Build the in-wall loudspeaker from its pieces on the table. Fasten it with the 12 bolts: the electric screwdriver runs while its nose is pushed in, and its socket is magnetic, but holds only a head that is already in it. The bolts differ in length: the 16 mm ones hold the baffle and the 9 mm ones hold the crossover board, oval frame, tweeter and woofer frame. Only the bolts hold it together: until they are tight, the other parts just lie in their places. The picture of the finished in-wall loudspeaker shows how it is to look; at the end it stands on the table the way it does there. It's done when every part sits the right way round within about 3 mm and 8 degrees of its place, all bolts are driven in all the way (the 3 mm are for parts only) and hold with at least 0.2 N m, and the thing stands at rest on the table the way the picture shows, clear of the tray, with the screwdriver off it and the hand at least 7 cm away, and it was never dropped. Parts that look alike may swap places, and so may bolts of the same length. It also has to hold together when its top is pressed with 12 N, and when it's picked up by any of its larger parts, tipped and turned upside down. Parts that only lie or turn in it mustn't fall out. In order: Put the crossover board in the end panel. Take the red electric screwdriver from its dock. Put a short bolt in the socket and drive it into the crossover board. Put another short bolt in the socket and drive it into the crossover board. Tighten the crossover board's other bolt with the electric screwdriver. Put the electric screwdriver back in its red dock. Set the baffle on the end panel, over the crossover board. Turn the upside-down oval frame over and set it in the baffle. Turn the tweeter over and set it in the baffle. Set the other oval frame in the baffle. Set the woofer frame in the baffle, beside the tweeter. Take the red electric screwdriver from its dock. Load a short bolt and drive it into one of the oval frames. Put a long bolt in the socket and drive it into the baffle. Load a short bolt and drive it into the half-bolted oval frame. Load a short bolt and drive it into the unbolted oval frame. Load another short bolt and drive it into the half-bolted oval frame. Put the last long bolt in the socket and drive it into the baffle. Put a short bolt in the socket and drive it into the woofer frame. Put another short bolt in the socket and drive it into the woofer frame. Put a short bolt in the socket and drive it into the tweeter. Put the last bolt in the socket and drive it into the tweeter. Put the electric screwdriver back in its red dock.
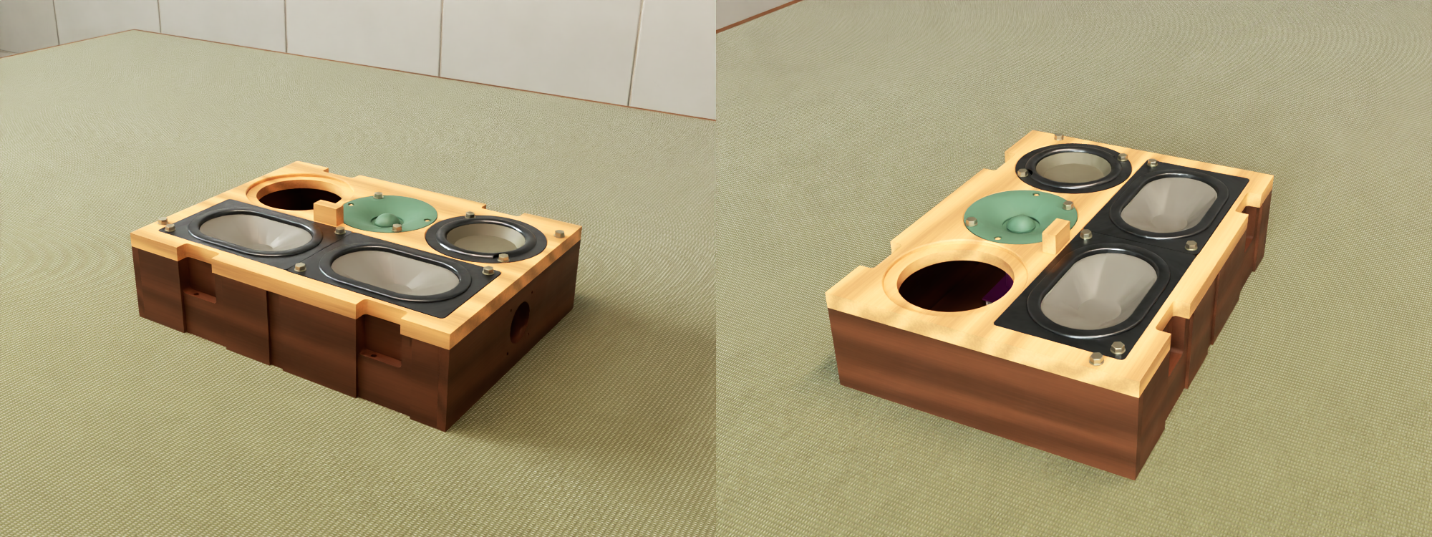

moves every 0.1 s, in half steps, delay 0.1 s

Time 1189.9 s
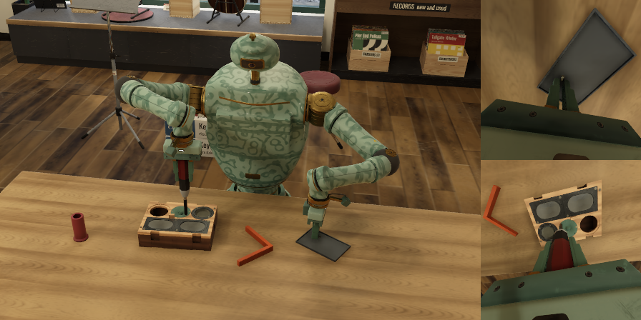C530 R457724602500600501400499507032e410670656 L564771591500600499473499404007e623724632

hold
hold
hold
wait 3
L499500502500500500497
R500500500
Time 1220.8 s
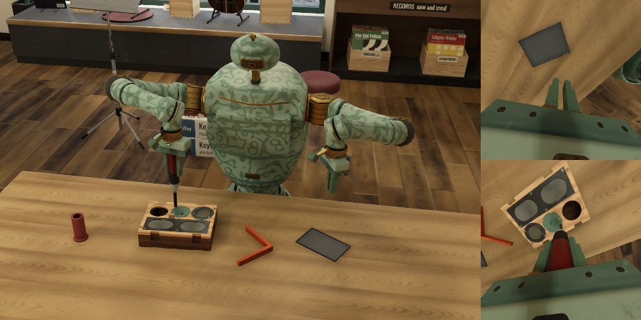C530 R447726613500600501408500538032e399673666 L573732601499600501472499596010e633698637

R500510500
hold
hold
R499510502
R499512502
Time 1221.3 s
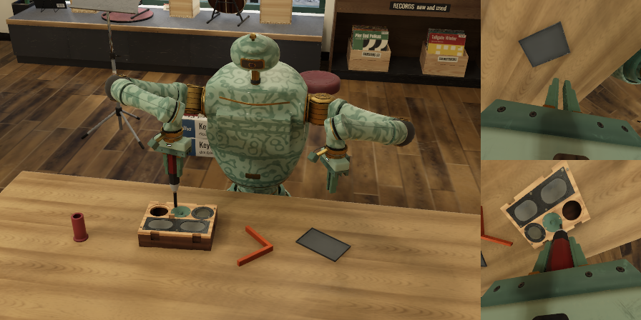C530 R447726613500600501408499538032e399673666 L573732601499600501472499596010e633698637

hold
hold
hold
hold
R499512502
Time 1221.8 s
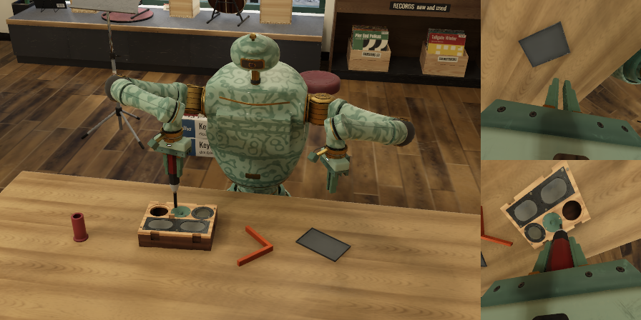C530 R447726613500600501408500538032e399673666 L573732601499600501472499596010e633698637

hold
hold
hold
hold
hold
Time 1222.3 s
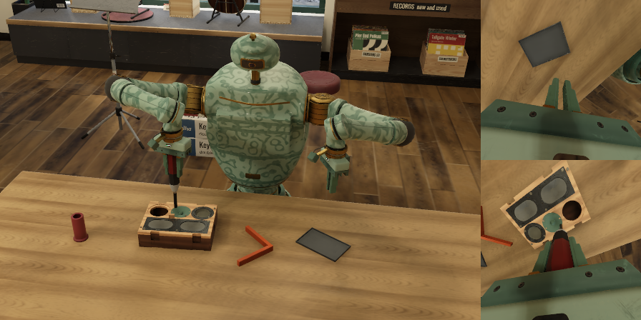C530 R447727613500600501408500538032e399673666 L573732601499600501472499596010e633698637

hold
hold
hold
hold
hold
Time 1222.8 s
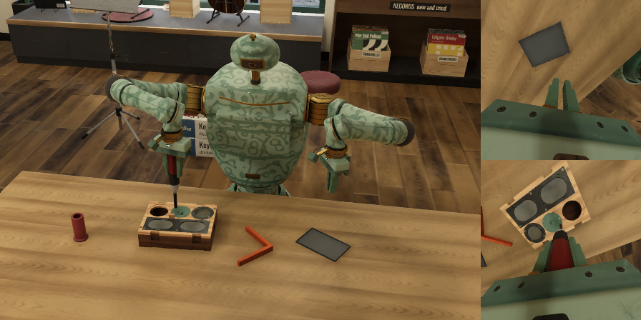C530 R447727613500600501408500538032e399673666 L573732601499600501472499596010e633698637

hold
hold
hold
hold
hold
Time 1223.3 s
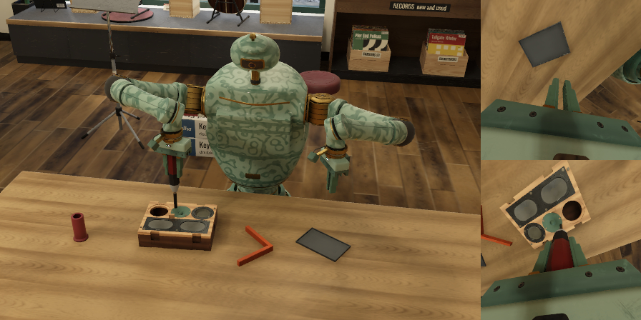C530 R447727613500600501407500538032e399673666 L573732601499600501471499596010e633698637

hold
hold
hold
hold
hold
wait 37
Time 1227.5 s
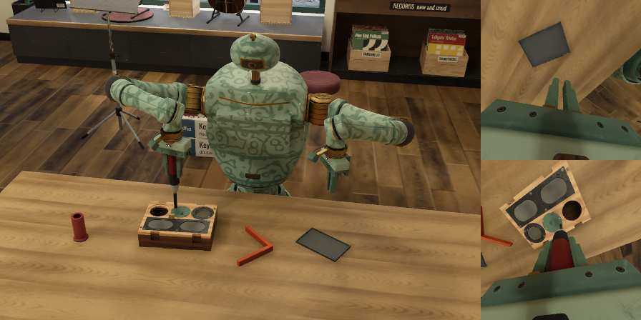C530 R447727613500600501408500538032e399673666 L573732601499600501472499596010e633698637

hold
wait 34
R499504502
R499498502
R499484502
R500468500
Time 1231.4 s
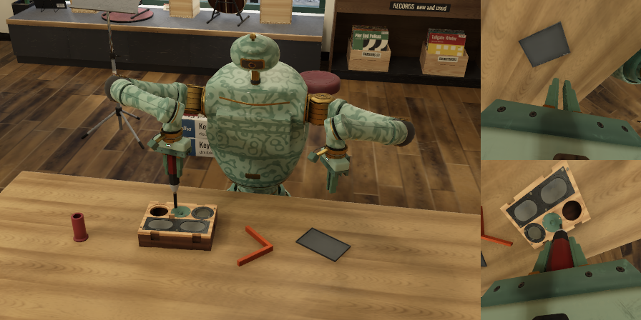C530 R447726613500600501408500538032e399673666 L573732601499600501471499596010e633698637

R500446500
R501428503499500502500
R501430503
R502448501
R502468501
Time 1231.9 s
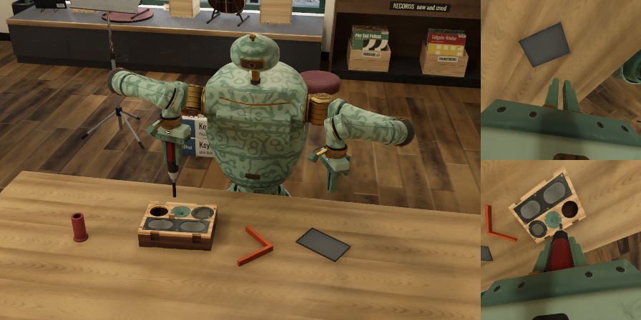C530 R447713613500600501408499538032e401666667 L573732601499600501472499596010e633698637

hold
hold
R500498500
hold
hold
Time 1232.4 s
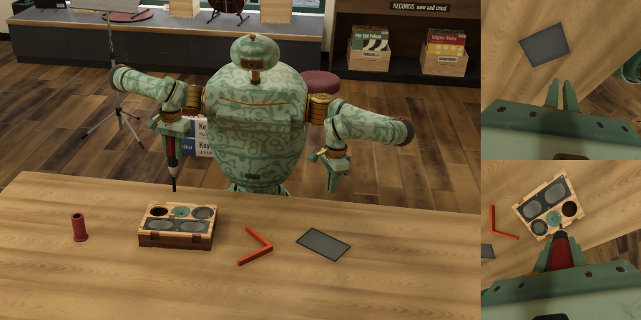C530 R447710613500600501408499538032e402664668 L573732601499600501472499596010e633698637

hold
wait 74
B500494501
B499481502
B499469503
B499464503
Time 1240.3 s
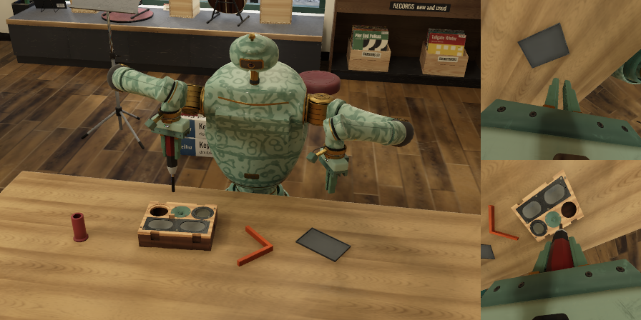C530 R443710613499600501407499538032e396664668 L569732602499600501471499596010e627698639

B499469502
B499482502
hold
hold
hold
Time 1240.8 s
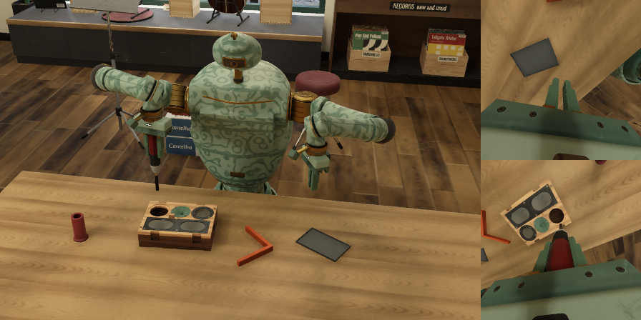C530 R433710615500600501407499537032e388665669 L559732605499600501471499596010e619698641

hold
hold
hold
hold
hold
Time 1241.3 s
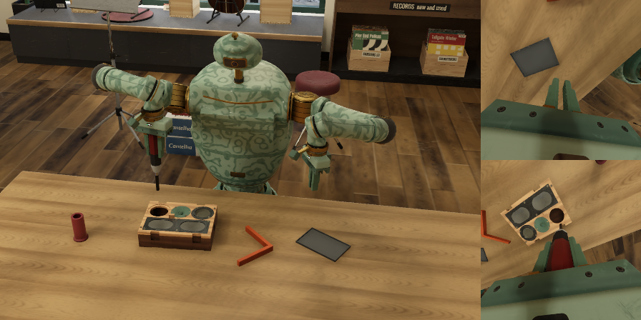C530 R433710615500600501407499537032e388665670 L559732605499600501471499596010e619698641

hold
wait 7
R499492502
R496488500
R489486499
R472488493
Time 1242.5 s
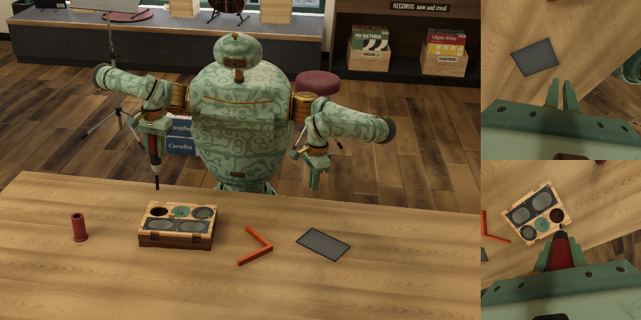C530 R433709615500600501407499537032e388664670 L559732605499600501471499596010e619698641

R450492483
R429496477
R414500471
R408504469
R406508469
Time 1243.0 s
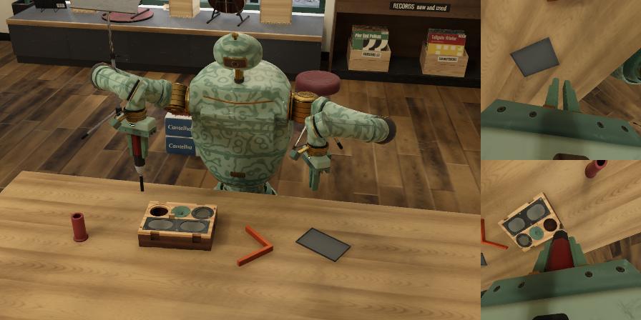C530 R419708610500600501407499537032e385665673 L559732605499600501471499596010e619698641

R406508469
R406506469
R408506469
R411508468
R413508469
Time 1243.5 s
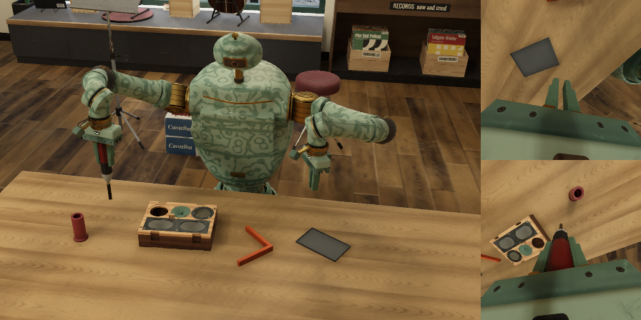C530 R392711601500600502407500537032e384668671 L559732605499600501471499596010e619698641

R415504472
R432502479
R457498487
R480496494
R494494499
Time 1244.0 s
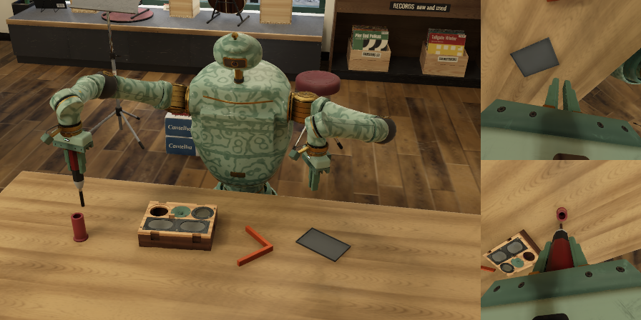C530 R375713595500600502407500537032e387670666 L559732605499600501471499596010e619698641

hold
hold
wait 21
R498498499
R493502492
R489514486
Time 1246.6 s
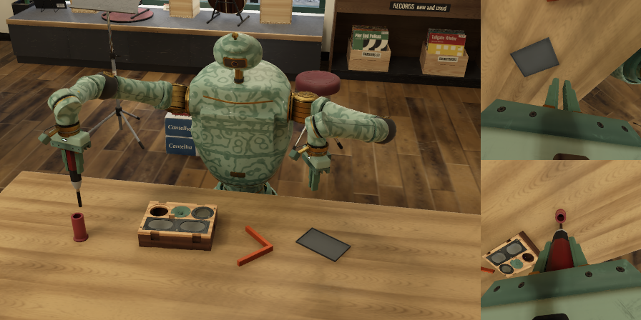C530 R374713595500600501407499537032e388671665 L559732605499600501471499596010e619698641

R488530480
R489546483
R491560491
R496566500
R501564503
